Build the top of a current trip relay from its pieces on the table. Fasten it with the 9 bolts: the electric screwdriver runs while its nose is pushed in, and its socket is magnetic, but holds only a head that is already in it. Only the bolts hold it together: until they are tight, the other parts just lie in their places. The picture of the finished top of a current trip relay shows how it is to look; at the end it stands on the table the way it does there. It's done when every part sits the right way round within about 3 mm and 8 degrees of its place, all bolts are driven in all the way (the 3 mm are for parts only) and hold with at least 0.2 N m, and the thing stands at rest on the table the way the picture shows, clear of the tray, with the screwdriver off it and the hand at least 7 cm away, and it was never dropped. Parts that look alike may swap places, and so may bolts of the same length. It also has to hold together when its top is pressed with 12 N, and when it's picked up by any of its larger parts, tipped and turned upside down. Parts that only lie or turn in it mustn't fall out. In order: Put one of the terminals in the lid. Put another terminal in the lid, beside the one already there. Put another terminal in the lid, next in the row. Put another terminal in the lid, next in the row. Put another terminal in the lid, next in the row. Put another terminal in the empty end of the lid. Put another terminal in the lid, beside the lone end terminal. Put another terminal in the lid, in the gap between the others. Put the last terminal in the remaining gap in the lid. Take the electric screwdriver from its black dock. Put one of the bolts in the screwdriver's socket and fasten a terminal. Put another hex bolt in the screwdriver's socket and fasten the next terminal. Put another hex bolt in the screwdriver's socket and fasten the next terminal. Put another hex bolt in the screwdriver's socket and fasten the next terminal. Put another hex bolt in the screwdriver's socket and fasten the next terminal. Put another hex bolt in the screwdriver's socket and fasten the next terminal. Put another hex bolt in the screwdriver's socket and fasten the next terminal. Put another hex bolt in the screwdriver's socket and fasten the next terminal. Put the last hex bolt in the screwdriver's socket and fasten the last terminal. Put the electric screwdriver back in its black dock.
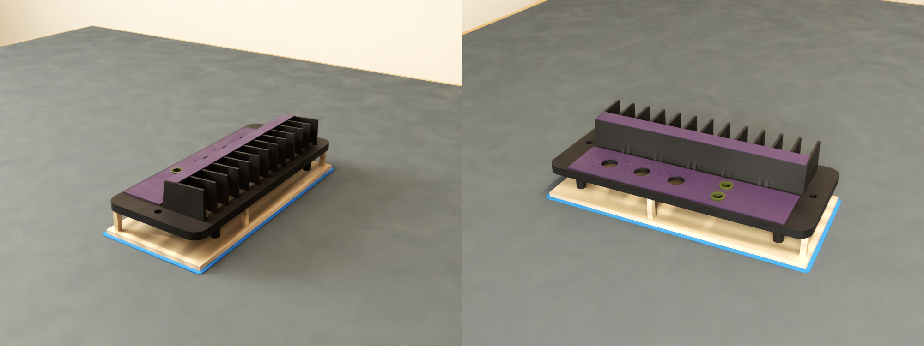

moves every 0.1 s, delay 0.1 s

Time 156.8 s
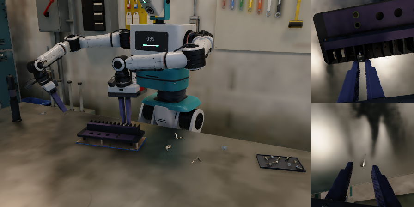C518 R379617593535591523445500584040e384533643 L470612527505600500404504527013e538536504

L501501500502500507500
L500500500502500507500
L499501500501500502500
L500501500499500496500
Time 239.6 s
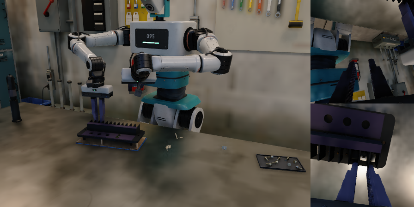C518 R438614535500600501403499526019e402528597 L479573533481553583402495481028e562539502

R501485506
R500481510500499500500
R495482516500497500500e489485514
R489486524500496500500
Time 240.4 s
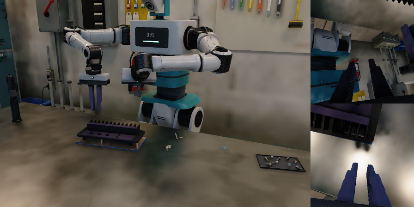C518 R430603553499600500401500515019e390520618 L479573533481552583402495481028e562538503

R477498539501492500500
R478497540501492500500
R477497541501493500500
R477497539500493500500
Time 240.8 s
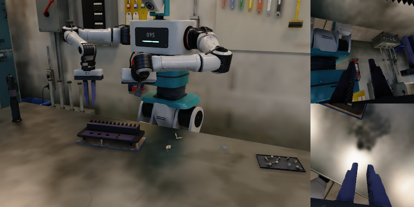C518 R420601571500600500400500503019e384520638 L479573533481552583402495481028e562538503

R479497535500493500500
R482497529501494500500
R487498520501496500500
R492500512501498500500
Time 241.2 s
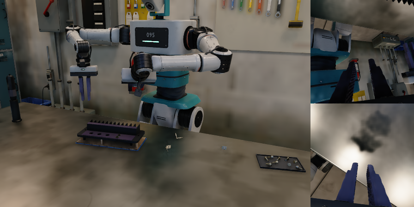C518 R411600585500600499400500493019e384520655 L479573533481553583402495481028e562538503

R496500505501499500500
hold
hold
hold
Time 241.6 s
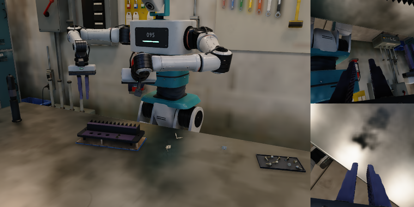C518 R410600587500600500400500492019e384520657 L479573533481553583402495481028e562538503

hold
R500498500 L500498500
R500491500e500491501 L500491500e499491500
R500483500e500482501 L500483500e499482500
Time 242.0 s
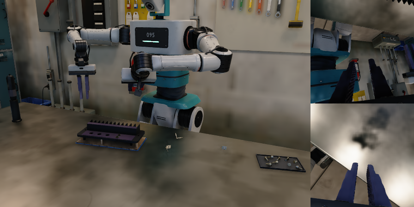C518 R409598587500600500400500492019e384519657 L478571533481552583402495481028e562537503

R500479500e500478500 L500479500e499478500
R500481500e500480500 L500481500e499480500
R500485500e500484500 L500485500
L500493500
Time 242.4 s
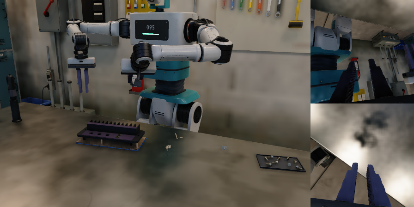C518 R409590587500600500400500492019e384510657 L478563533481553583402495481028e562528503

hold
hold
hold
R500499500
hold
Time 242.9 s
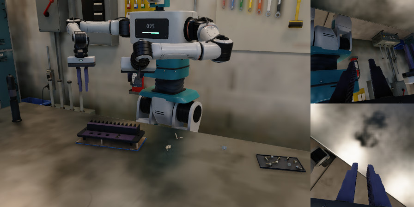C518 R410589587500600500400500492019e384510657 L478562533481553583402495481028e562528503

R500500499 B500500503
R502500496500499500500 L503500499500499500500 B500500513
R505500489500497500500 L510500496500497500500 B500500529
R508499481500495500500 L517500493501495500500 B500500545
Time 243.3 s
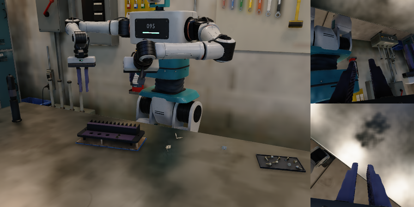C518 R412590580500600500401500485019e382510648 L484562531476553581403495475028e570528505

R510499477500494500500 L521500493501494500500 B500500557
R510500480500494500500 L519500495500494500500 B499500563
R508500487500496500500 L513500497500496500500 B499500563
R504500495 L506500500 B500500559
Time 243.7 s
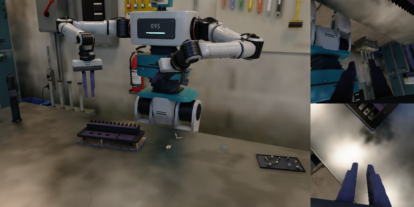C518 R428589554500600500408501460019e382510613 L510562526455552572414495450028e601527521

R499500502 L498500501500501500500 B500500549
R493500508499502500500 L490500500500503500500 B500500536
R487500514499505500500 L484499500500505500500 B500500519
R484500517500506500500 L479499501500506500500
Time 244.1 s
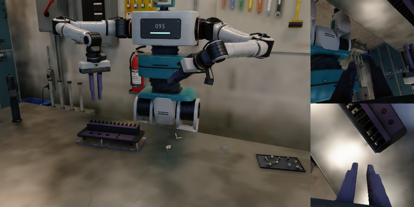C518 R434589547500600500412500452019e383510601 L519562525449552569418495443028e609528529

R484500517500506500500 L479500501500506500500
R489500513500504500500 L485500501500504500500
R495500507500502500500 L494500500500502500500
L499501499
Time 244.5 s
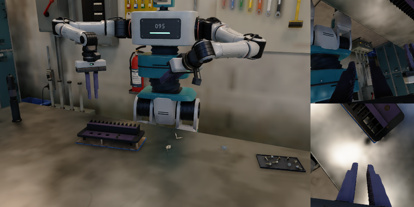C518 R428589553500600499409500458019e380510610 L512562526454552572414495449028e600528525

hold
L499500501
hold
L500500500
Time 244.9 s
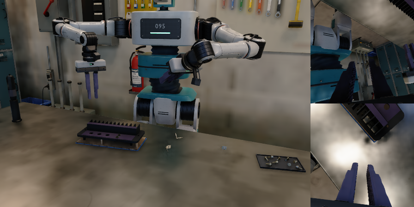C518 R429589553500600500409500458019e381510610 L511562526454552572414495449028e600528525

R500500500
L500500500
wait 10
L500501500500500500512
L500505496497500499500
L500512492494501497500
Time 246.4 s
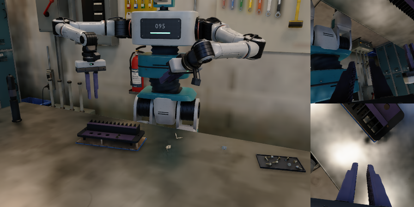C518 R429589553500600500409500458019e381510610 L512563525454554571414495449028e600528525

L500521485489502495500
L501531478483502492500
L501539472479503490500
L501544469477503490500
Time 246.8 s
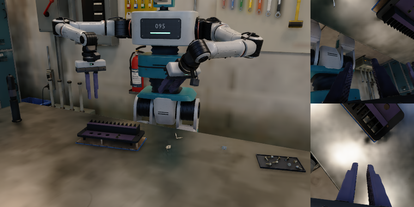C518 R429589553500600500409500458019e381510610 L512576516464573558412493454040e595526523

L502545468476504489500
L503544468476504488500
L503544469476504488500
L503543469476504488500
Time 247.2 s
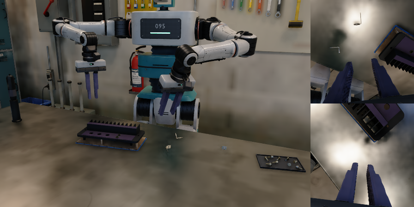C518 R429589553500600500409500458019e381510610 L513596502482594529408494462040e589525521

L502540472478504488500
L502536476482503490500
L502531483487502493500
L501526489492502496500
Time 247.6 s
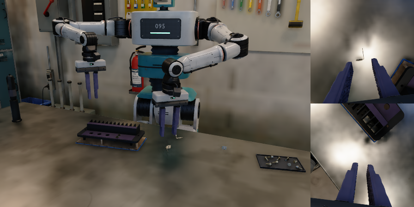C518 R429589553500600500409500458019e381510610 L514612491498600504405499468040e582528520

L500518494496501498500
L499511498
hold
hold
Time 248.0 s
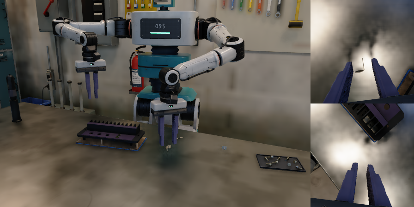C518 R429589553500600500409500458019e381510610 L514618490500600500405500469040e579530520

L500500500
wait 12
L500501500500500500473
L500502500
L499505500
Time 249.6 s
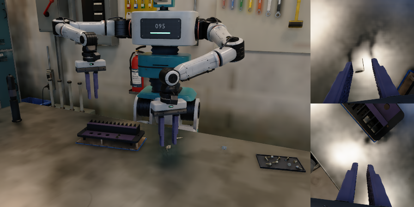C518 R429589553500600500409500458019e381510610 L514618490500600500405500469040e579530521

L499508500
L499511500
L499511500
L500510499
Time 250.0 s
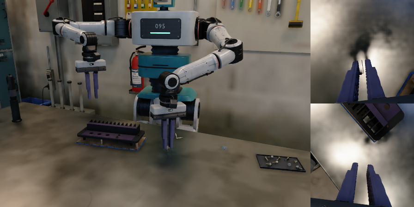C518 R429589553500600500409500458019e381510610 L514623490500600500405500469013e578532521

L500509499
L500508500
L500505500
L500502500
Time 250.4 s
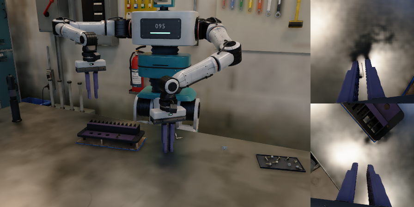C518 R429589553500600500409500458019e381510610 L514626489500600500405500469013e577534521

L500501500500499500500
L500501500500499499487
hold
hold
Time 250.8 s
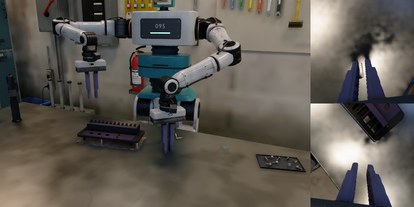C518 R429589553500600500409500458019e381510610 L514626489500600500405500468013e577534521

hold
hold
hold
hold
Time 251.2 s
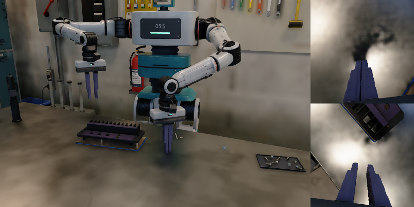C518 R429589553500600500409500458019e381510610 L513626489500600500405500468000e576534521

hold
hold
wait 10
L500499500
L500495500
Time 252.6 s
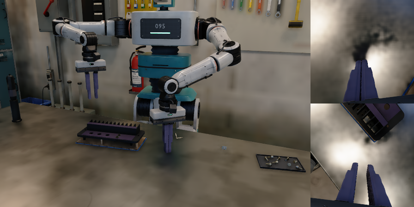C518 R429589553500600500409500458019e381510610 L514626490500600500405501468000e576534521

L497487502500499502500
R500500500500500500509 L493480506502498504500
R505499498500503499500 L486475513505495508500
R511498495500507497500 L478472520508491512500
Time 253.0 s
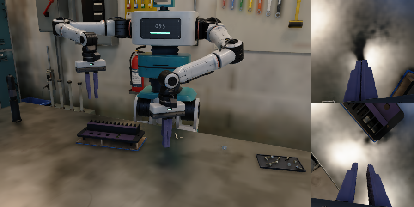C518 R429589552501600500408501460019e381510609 L510618493493600504407495464000e580531521

R520497491500514494500 L471472526512488516500
R530496487501521491500 L466474531515486519500e516503503
R538494484502526489500 L462477533517485520500
R542492482503529487500 L459481534519485520500
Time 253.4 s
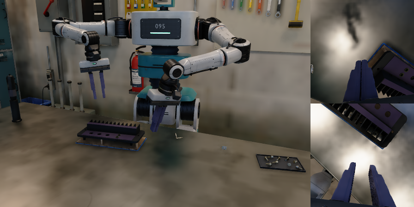C518 R442587547513599499401513489028e383511602 L495606506465592519420481443000e587533522

R543492482505530486500 L458485535521486520500
R542493483506530487500e508501481 L459488536523487520500
R539496484506526488500 L462493533522488518500
R534501485505521490500 L466497529520490516500
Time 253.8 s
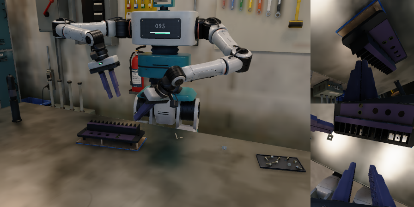C518 R461584539532595498411531534028e386512594 L477601521435568536440483422000e589544527

R526508490504514493500 L474500521516493512500
R517513494502507496500 L484501514510496508500
R509514497 L492501508505498504500
R505510499500501499500
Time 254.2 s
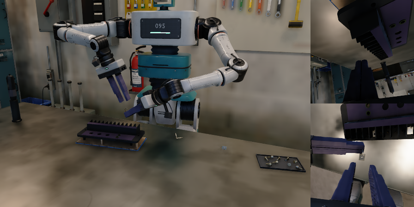C518 R469589536538592497419535547028e389516589 L469601528425552541447490416000e587553531

R502505500
hold
hold
hold
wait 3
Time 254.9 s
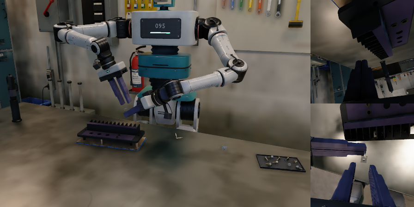C518 R470590536539592497419535547028e389516589 L469601528425552541447490416000e587553531

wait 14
R500500500500500500491
R501502500
R502504500
R502506500499499499500
R503509501
R503510501499500499500
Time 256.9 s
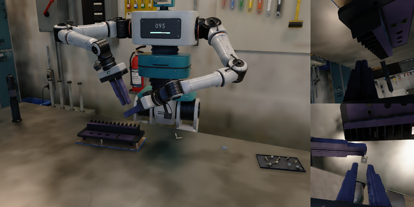C518 R470592536539592496419536546019e389518588 L469601528425552541447490416000e587553531

R504509500
R503507500
R502504500
hold
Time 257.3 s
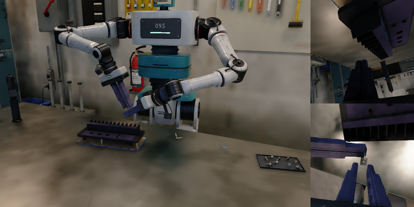C518 R472596536540592496420537546019e390520588 L469601528425552541447490416000e587553531

R500501500
hold
hold
hold
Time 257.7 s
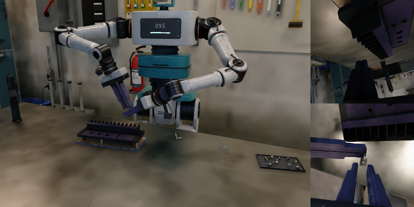C518 R472596536540592496420537546019e390520588 L469601528425552541447490416000e587553531

hold
R500500500500499500481
hold
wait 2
L500500500500500500514
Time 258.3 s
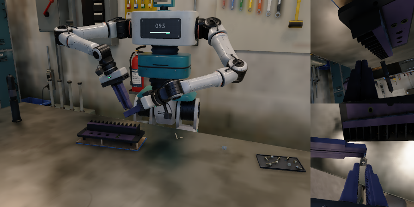C518 R472596536540592496419537546013e390520588 L469601528425552541447490416000e587553531

L500500500500500500509
hold
hold
hold
hold
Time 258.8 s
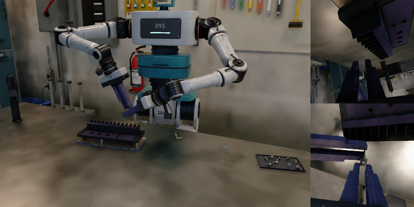C518 R472596536540592496419537546013e390520588 L469601528425552541447490416008e587553531

hold
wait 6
L502499499
L505497497
L510493494
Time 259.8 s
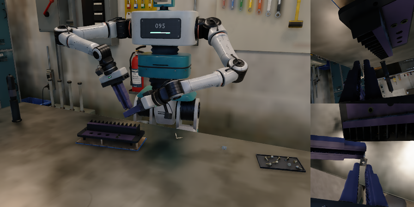C518 R472596536540592496419537546013e390520588 L470601528425552541447490416008e588553531

L517490492498501500500
R497500499500500501500 L521492491494504500532
R491501498500498504500 L523496493488507501500
R480504497499495510500e503490494 L523500495482512500500
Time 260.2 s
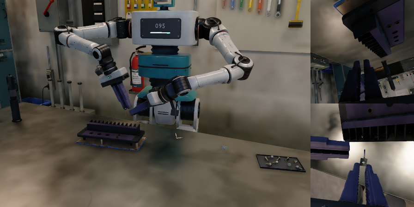C518 R470597536538593497418535545013e390519588 L479597524427555539443481420019e594549531

R469506496499492516500 L524504498476516500500
R462506494499490519500 L524508500474519500500
R460507494500490520500 L524509500474520499500
R466506495500491518500 L524508499475522498500
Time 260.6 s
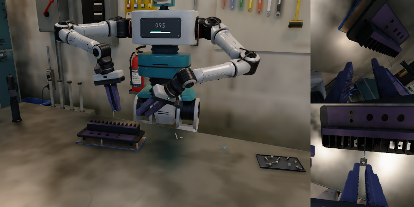C518 R455600533512599499406512532013e392514583 L489600523437570534425456451040e600544531

R476504497500494513500 L525508499476523497500
R487502499500497507500 L525509499477524497500
R495500499 L525508500478525497500
L525508500480525496500
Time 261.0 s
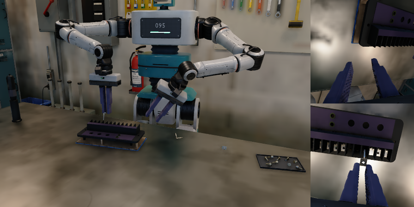C518 R447601533500600499403500526013e394513581 L501604523452584527413450500040e604539530

L524508499481526495500
L524508499482527494500
L524508498483528494500
L524508499485529493500
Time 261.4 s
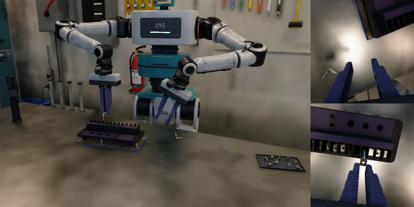C518 R448601533500600499403500526013e394513581 L511607523469593518420464549040e605535529

L525506499486529492500
L525506500487529492500
L525506500488530491500
L523507499490529490500
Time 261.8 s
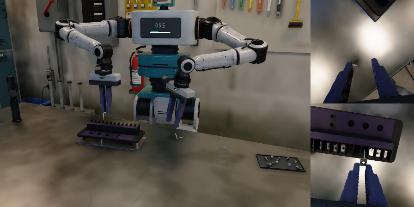C518 R448601533500600499403500526013e394513581 L523610522487599508449486585040e605532529

L520509498492526491500
L516512499495520493500
L512515500497513495500
L507514500498507497500
